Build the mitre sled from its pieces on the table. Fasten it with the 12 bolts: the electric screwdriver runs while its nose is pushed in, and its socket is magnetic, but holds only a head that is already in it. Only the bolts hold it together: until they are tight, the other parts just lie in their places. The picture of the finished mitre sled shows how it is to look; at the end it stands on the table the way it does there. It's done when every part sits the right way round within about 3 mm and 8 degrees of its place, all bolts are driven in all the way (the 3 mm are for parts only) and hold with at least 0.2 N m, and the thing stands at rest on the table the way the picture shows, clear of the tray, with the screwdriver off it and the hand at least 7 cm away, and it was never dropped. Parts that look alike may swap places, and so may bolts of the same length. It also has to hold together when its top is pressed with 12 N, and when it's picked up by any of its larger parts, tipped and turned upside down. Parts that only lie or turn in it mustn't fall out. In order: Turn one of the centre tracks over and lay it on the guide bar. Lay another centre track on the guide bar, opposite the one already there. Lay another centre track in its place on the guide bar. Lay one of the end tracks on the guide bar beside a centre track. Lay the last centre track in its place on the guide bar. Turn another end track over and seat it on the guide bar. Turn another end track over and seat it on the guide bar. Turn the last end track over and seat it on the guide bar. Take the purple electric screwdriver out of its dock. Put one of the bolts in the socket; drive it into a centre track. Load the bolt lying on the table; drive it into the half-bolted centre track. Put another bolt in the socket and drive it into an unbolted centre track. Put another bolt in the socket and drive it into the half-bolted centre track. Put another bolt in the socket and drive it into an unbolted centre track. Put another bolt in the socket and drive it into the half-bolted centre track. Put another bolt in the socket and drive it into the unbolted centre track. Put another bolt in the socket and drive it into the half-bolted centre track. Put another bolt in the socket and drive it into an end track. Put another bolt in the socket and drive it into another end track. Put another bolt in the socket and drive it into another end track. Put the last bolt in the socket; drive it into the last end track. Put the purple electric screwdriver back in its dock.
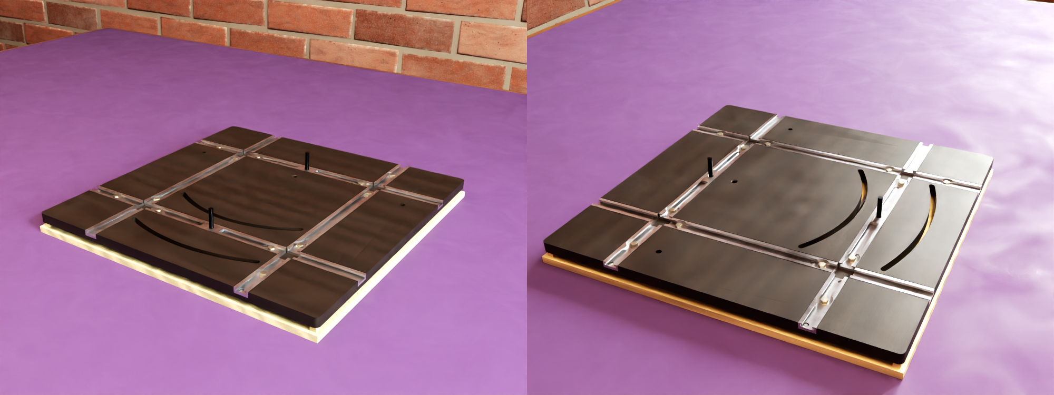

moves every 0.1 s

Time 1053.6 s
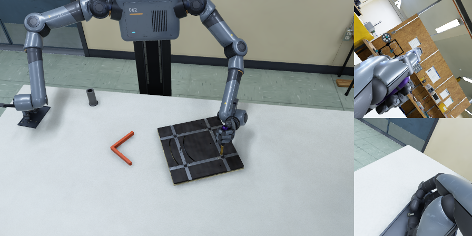C545 R316767514472596497495502600000t517535607i525558609m506544575r487540567e346668559 L537721447408478469465519592000t570407579i525453584m506464573r487463573e575704565

Rt500504500
Rt500503500i500495500
Rt500503500i500495500
Rt500503500
